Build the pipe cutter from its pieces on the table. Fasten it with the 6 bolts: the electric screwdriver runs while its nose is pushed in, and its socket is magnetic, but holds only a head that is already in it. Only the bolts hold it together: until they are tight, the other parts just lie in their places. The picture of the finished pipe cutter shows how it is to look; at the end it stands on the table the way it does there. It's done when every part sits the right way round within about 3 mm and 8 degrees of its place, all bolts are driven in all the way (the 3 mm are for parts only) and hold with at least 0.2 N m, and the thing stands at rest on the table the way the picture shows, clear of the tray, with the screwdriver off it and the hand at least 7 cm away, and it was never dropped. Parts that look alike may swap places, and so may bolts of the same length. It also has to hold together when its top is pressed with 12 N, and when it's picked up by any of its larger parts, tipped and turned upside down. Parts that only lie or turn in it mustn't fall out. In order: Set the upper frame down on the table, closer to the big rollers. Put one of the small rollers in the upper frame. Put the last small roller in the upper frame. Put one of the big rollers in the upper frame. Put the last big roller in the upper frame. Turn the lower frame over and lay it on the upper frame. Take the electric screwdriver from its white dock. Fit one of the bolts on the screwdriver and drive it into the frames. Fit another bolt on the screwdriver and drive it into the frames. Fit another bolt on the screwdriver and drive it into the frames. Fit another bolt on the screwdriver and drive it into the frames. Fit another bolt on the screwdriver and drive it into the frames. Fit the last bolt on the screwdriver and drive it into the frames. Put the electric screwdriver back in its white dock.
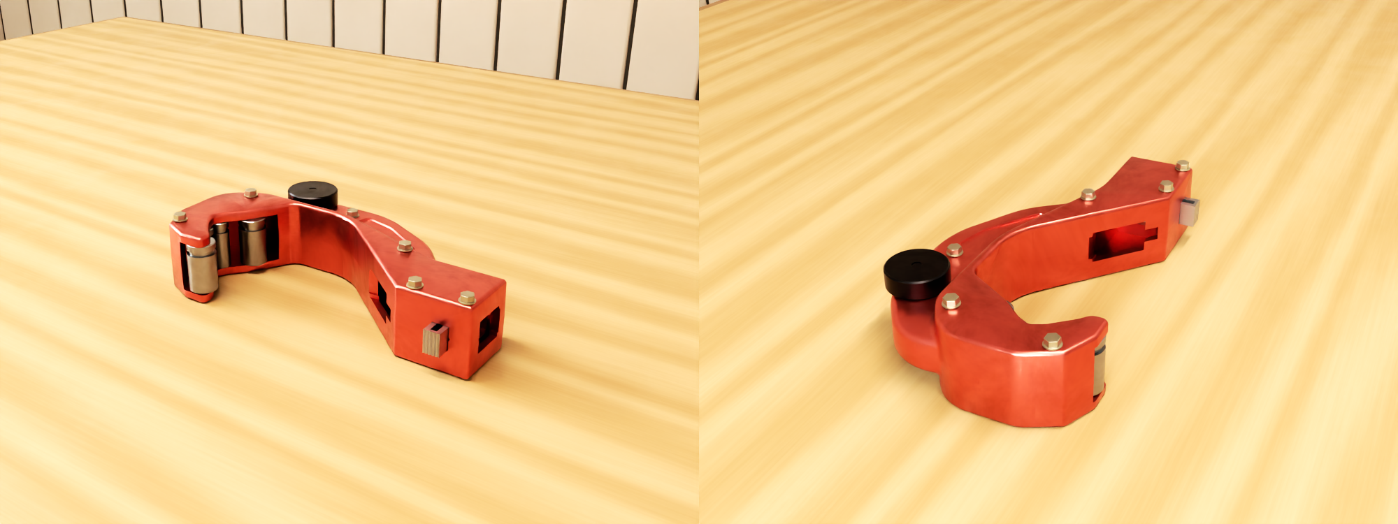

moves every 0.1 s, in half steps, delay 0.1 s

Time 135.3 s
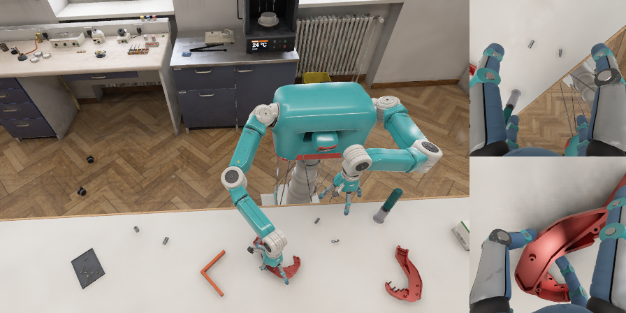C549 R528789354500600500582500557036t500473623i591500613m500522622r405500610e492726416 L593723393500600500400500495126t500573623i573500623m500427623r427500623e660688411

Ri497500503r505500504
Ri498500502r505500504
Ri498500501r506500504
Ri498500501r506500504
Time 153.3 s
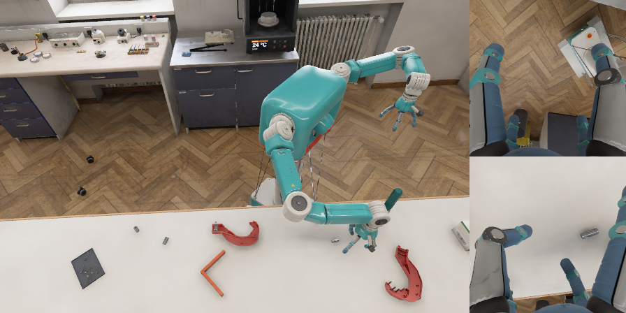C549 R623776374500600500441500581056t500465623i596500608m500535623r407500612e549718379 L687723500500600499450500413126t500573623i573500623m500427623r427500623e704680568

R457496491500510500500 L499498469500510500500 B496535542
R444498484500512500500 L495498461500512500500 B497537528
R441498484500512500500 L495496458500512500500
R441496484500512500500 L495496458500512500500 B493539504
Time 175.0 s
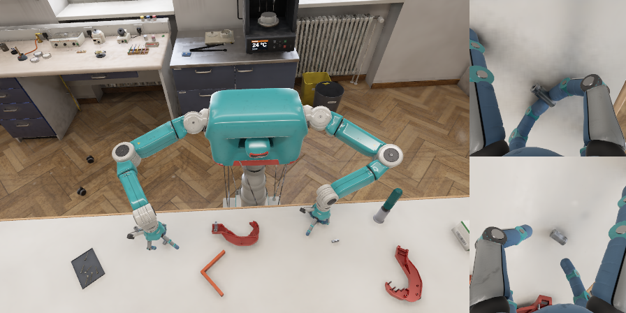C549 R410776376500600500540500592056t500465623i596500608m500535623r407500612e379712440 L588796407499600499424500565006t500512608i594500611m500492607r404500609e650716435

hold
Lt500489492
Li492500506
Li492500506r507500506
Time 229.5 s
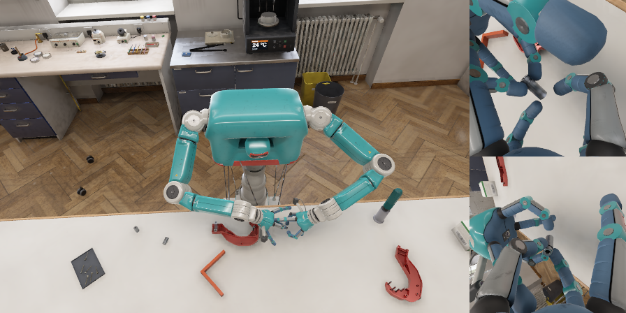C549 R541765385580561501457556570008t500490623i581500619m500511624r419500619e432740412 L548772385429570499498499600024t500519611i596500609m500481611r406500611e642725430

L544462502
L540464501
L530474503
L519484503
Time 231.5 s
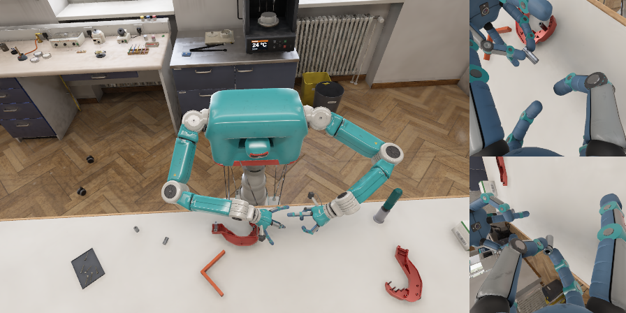C549 R538764386579562500455557569008t500490623i581500619m500511624r419500619e429739412 L562762385430571499498499600024t500519611i597500608m500481611r406500611e651717437

R460502520475474542500 L560482508502500453500
R460506523475470545500 L567484510500500446500
R462506524477466546500 L570486509500500443500
R463506526481464548500 L568488508500500446500
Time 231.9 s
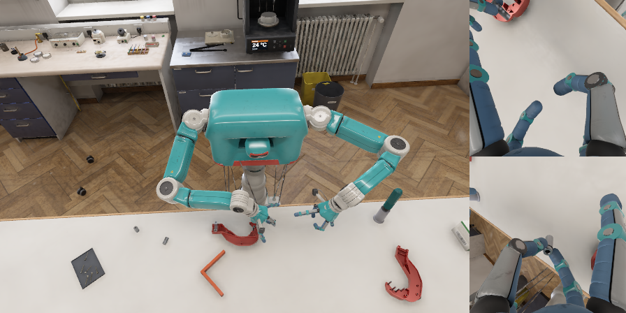C549 R529765390558582500428550549007t500490623i581500619m500511624r419500619e428728406 L575759387456590499498500600024t500519611i597500608m500481611r406500611e652706436

R464508524484464547500 L563488508502500450500
R466512523487464547500 L551490509502500459500
R467512521490462547500 L537492507501500469500
R471514520493464540500 L523494505499500480500
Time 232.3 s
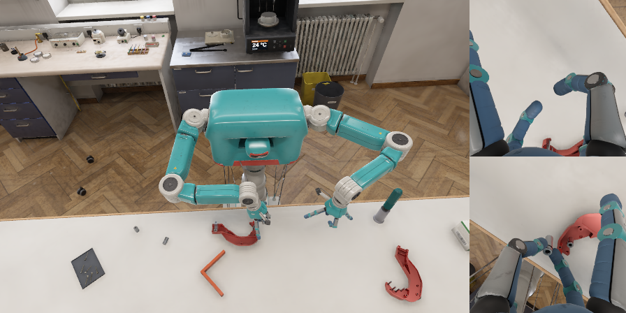C549 R520768395525597500405525521007t500490623i581500619m500511624r419500619e434717402 L590758388491600500498500600024t500519611i597500608m500481611r406500611e651699433

R475516515496472531500 L509494502500500492500
R479520514498484520500 L501496501
R486524509499494510500
R495522506
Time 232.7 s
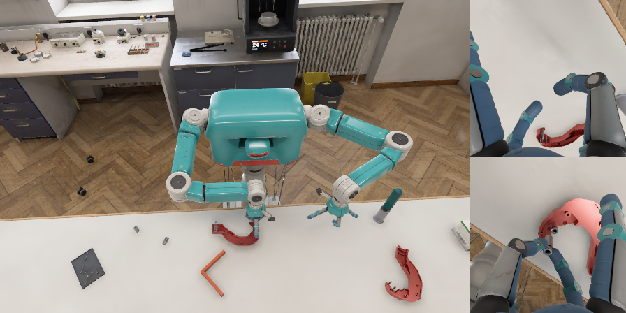C549 R514773398502600499400502500007t500490623i581500619m500511624r419500619e441713400 L593757389500600500498500600024t500519611i597500608m500481611r406500611e650698432

hold
hold
R499496501
hold
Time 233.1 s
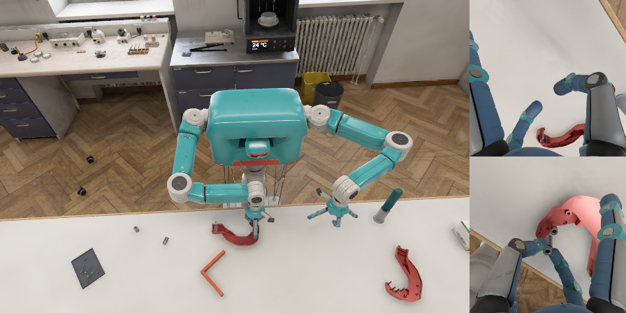C549 R513776398500600499400500499007t500490623i581500619m500511624r419500619e441714400 L593757389500600500498500600024t500519611i597500608m500481611r406500611e650698432

hold
hold
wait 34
R501498501501500499500
R500504500507500498500
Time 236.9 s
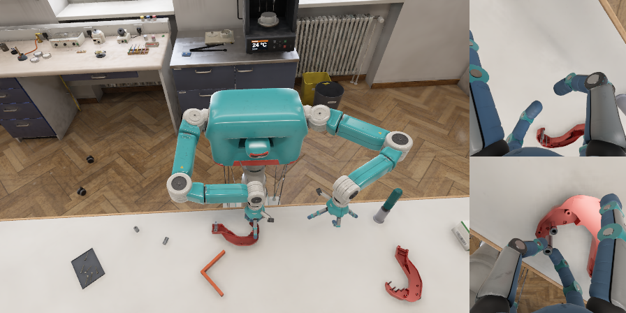C549 R513776398500600499400500499007t500490623i581500619m500511624r419500619e441714400 L593757389500600500498500600024t500519611i597500608m500481611r406500611e650698432

R499510501514500496500
R497518503511500497500
R499522501
R500524503
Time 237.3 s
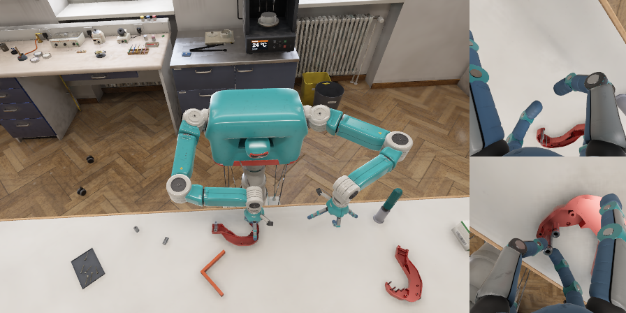C549 R513780398502600507400502499007t500490623i581500619m500511624r419500619e440717401 L593757389500600500498500600024t500519611i597500608m500481611r406500611e650698432

R499522501
R499516501
R500510503
hold
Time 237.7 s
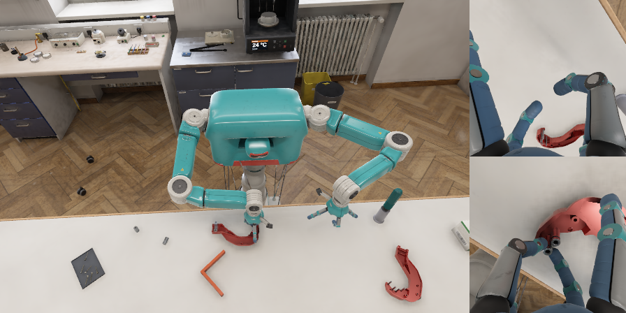C549 R513784399502600507400502499007t500490623i581500619m500511624r419500619e440720402 L593757389500600500498500600024t500519611i597500608m500481611r406500611e650698432

hold
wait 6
R499498501
hold
R499498501
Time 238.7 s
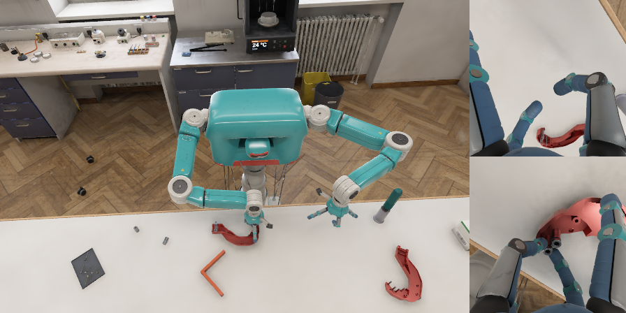C549 R513785399502600507400502499007t500490623i581500619m500511624r419500619e440720402 L593757389500600500498500600024t500519611i597500608m500481611r406500611e650698432

R500500500
R500500500
R499500501
R499498501
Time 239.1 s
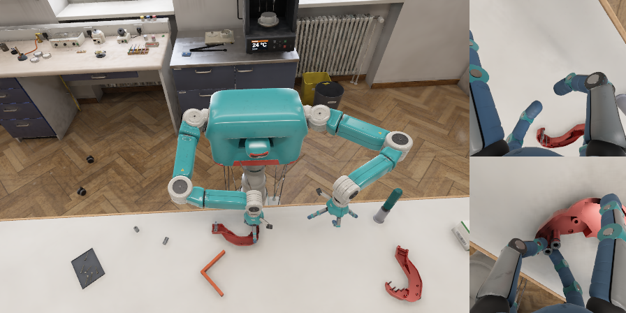C549 R513786399502600507400502499007t500490623i581500619m500511624r419500619e440721402 L593757389500600500498500600024t500519611i597500608m500481611r406500611e650698432

hold
hold
hold
hold
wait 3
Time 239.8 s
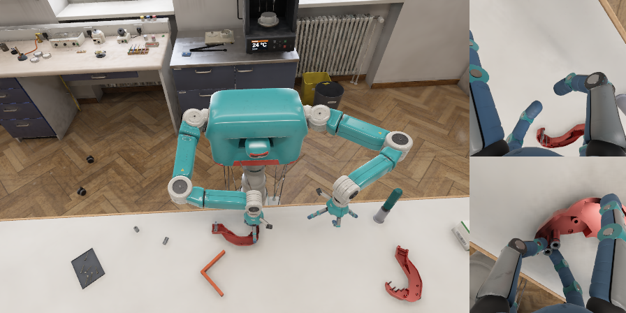C549 R512786399502600507400502499007t500490623i581500619m500511623r419500619e440721402 L593757389500600500498500600024t500519611i597500608m500481611r406500611e650698432

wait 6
R500494500
hold
R501494501
hold
hold
R501500501
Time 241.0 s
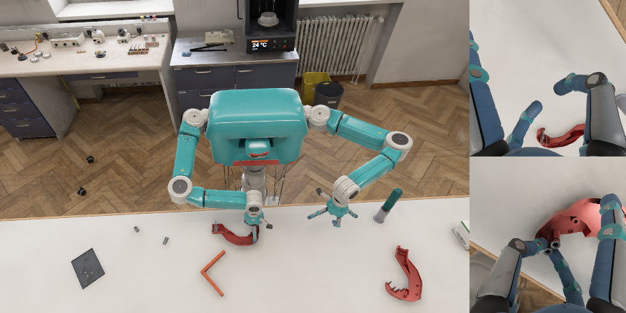C549 R513785399502600507400502499007t500490623i581500619m500511623r419500619e440720402 L593757389500600500498500600024t500519611i597500608m500481611r406500611e650698432

hold
hold
R499496501
hold
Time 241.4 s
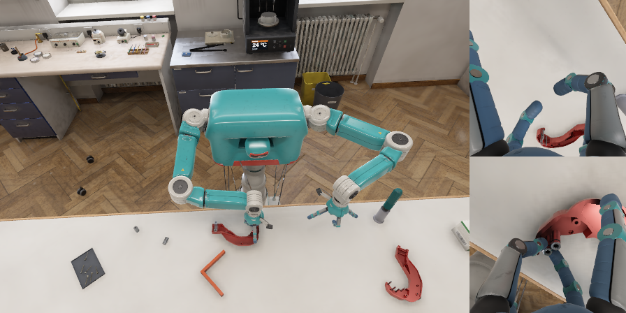C549 R513786399502600507400502499007t500490623i581500619m500511623r419500619e440721402 L593757389500600500498500600024t500519611i597500608m500481611r406500611e650698432

hold
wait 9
Rt500503498m500494497
Rt500501500m500499500
Rt500499500m500501500
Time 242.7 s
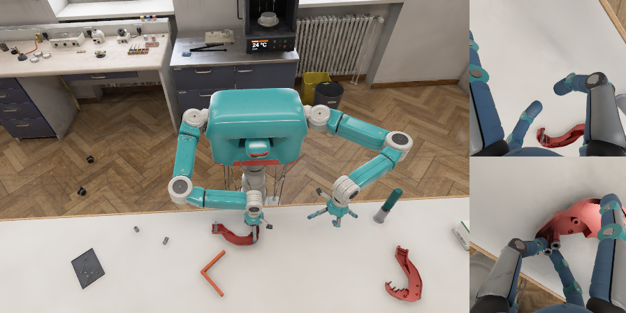C549 R513786398502600507400502499007t500490623i581500619m500511623r419500619e440721402 L593757389500600500498500600024t500519611i597500608m500481611r406500611e650698432

Rt500498500m500503500
Rt500497500m500504500
Rt500496500m500504500
Ri501500499m500503500r499500499
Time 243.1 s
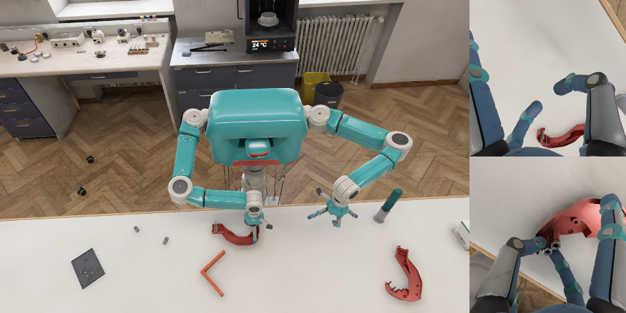C549 R513786398502600507400502499012t500488623i581500619m500513624r419500619e440721402 L593757389500600500498500600024t500519611i597500608m500481611r406500611e650698432

Ri508500495r492500495
Ri510500493r489500493
Ri511500492r489500493
Ri508500493m500499500r491500493
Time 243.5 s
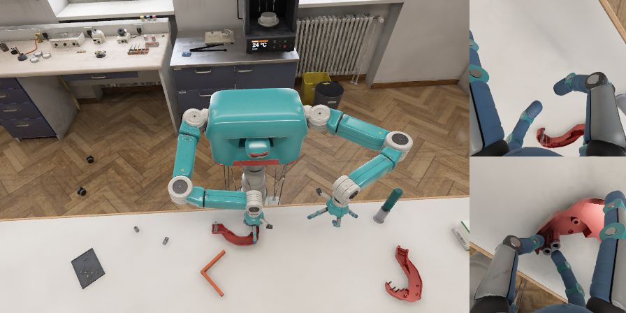C549 R513786398502600507400502499018t500485624i587500616m500516624r414500616e440721402 L593757389500600500498500600024t500519611i597500608m500481611r406500611e650698432

Ri506500495
Rr497500497
Rr497500497
Ri501500499
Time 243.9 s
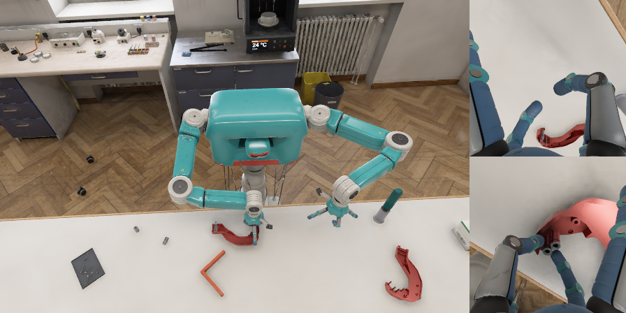C549 R513786398502600507400502499017t500485624i596500609m500515624r407500612e440721402 L593757389500600500498500600024t500519611i597500608m500481611r406500611e650698432

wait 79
R500486503
R499472501
R496460502
R493456502
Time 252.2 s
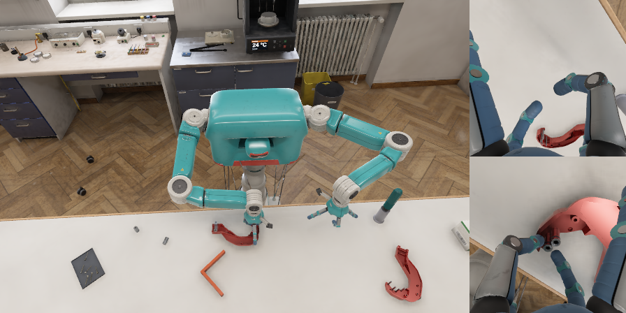C549 R513783399502600507400502499017t500485624i596500608m500515624r407500612e440719401 L593757389500600500498500600024t500519611i597500608m500481611r406500611e650698432

R473466497500502503500
R447484493500504503500
R427496485499508501500
R416500483497508500500
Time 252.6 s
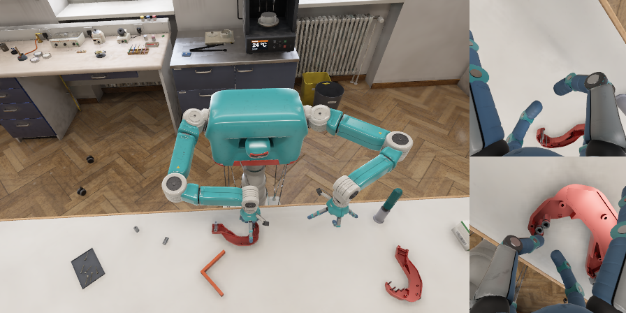C549 R507777398501600506400501501017t500485624i596500608m500515624r407500612e434715401 L593758389500600500498500600024t500519611i597500608m500481611r406500611e650698432

R410500480497508500500
R407500483499508501500
R406498485499510501500
R406498485499510501500
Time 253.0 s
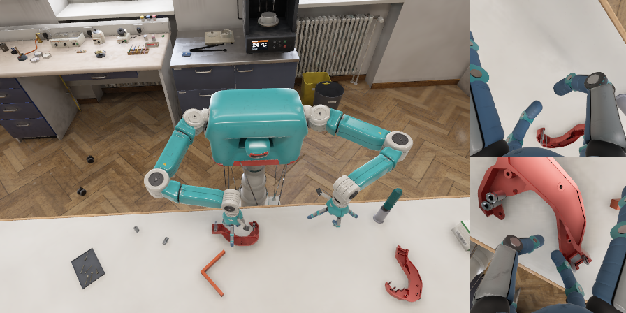C549 R487778393501600505400501507017t500485624i596500608m500515624r407500612e416713406 L593757389500600500498500600024t500519611i597500608m500481611r406500611e650698432

R407498483499508501500
R407498486499508501500
R407498486499508501500
R407498486499508501500
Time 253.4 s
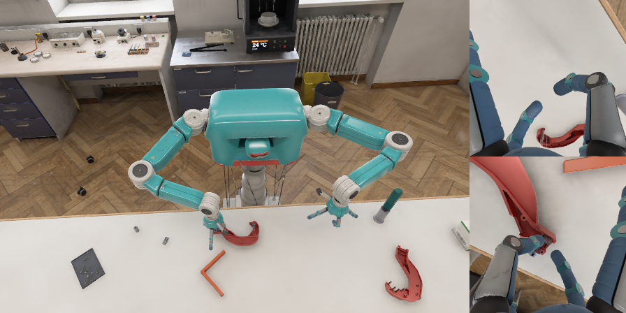C549 R467778390501600504401500514017t500485624i596500608m500515624r407500612e401710415 L593757389500600500498500600024t500519611i597500608m500481611r406500611e650698432

R406498485499508501500
R407500486497510500500
R409500485497510500500
R410498483499508501500
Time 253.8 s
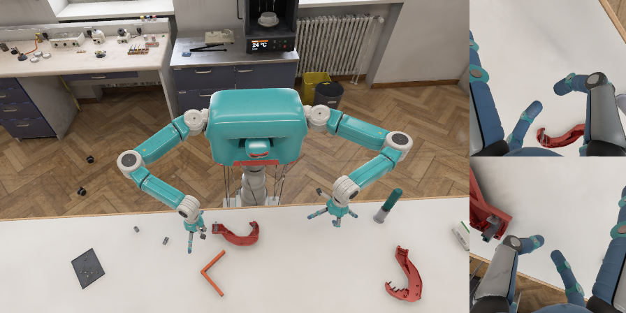C549 R446779387501600502402500520017t500485624i596500608m500515624r407500612e389706425 L593757389500600500498500600024t500519611i597500608m500481611r406500611e650698432

R409496485499508501500
R410498486499508501500e472476537
R417498487499508501500 Le500494500
R429498486497508500500
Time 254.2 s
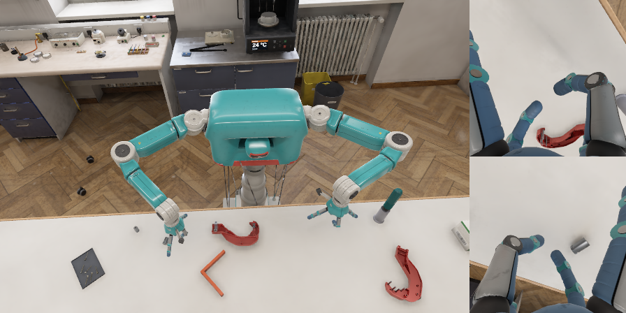C549 R427779383500600501404500526017t500485624i596500608m500515624r407500612e382702434 L593758389500600500498500600024t500519611i597500608m500481611r406500611e650698432

R446500488497506500500
R463502496
R481498497
hold
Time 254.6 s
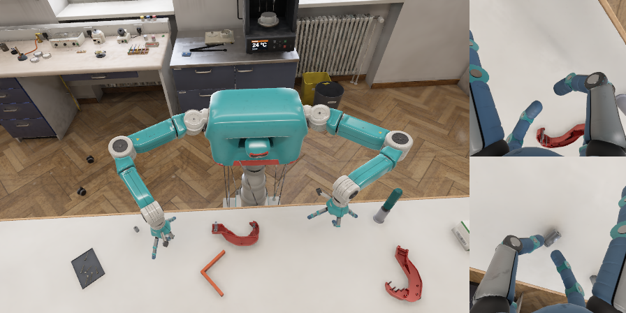C549 R414780381500600500405500531017t500485624i596500608m500515624r407500612e379700438 L593757389500600500498500600024t500519611i597500608m500481611r406500611e650697432

hold
hold
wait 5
Rt500493502m500507502
Rt500475505m500525505
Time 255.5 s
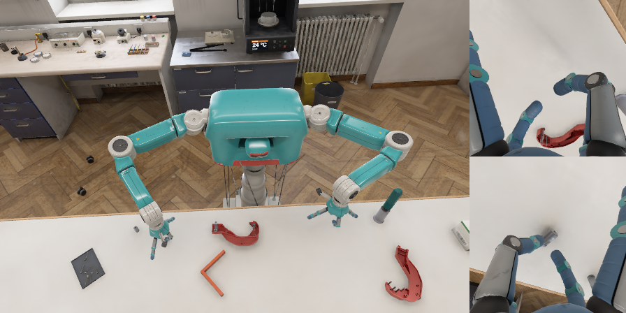C549 R414780380500600500405500531017t500484624i596500608m500515624r407500612e379700438 L593757389500600500498500600024t500519611i597500608m500481611r406500611e650697432

Rt500456503m500544503r498500498
Rt500454498m500550498
Rt500467495m500538495
Rt500482495r498500498
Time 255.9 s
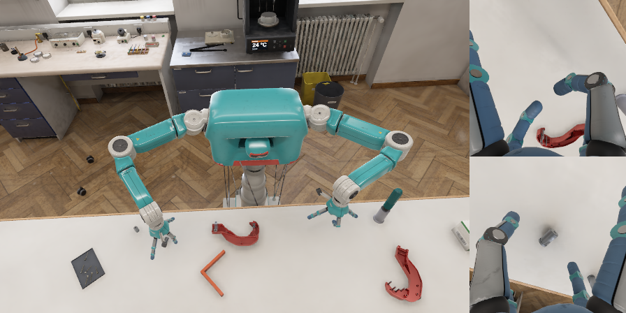C549 R414780380500600500405500531106t500439627i596500608m500559628r408500612e379700438 L593757389500600500498500600024t500519611i597500608m500481611r406500611e650697432

Rr498500498
Rr498500498
Rm500501499
hold
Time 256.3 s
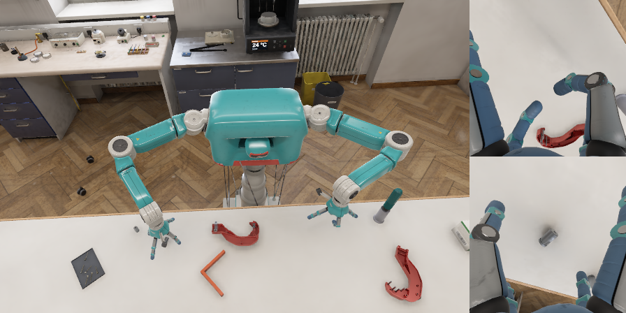C549 R414780380500600500405500531126t500428623i596500608m500572624r410500614e379700438 L593757389500600500498500600024t500519611i597500608m500481611r406500611e650697432

Rr496500497
hold
hold
Rr497500497
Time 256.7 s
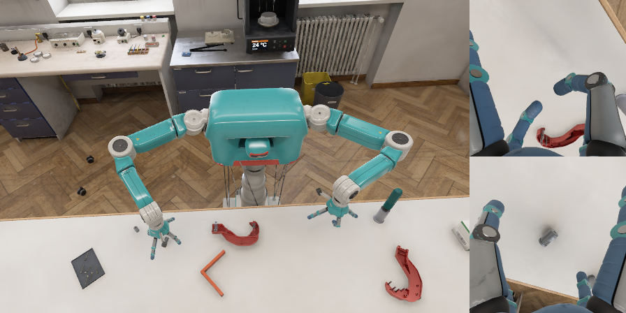C549 R414780380500600500405500531126t500427623i596500608m500573623r408500612e379700438 L593757389500600500498500600024t500519611i597500608m500481611r406500611e650697432

Rr497500497
Rr497500497
hold
Rr497500497
Rr497500497
hold
hold
Rr495500495
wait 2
Rr497500497
Rt500506500m500495500r497500497
R497502503t500513500m500488500
R494510503t500512500m500488500
R494514503t500510500m500489500
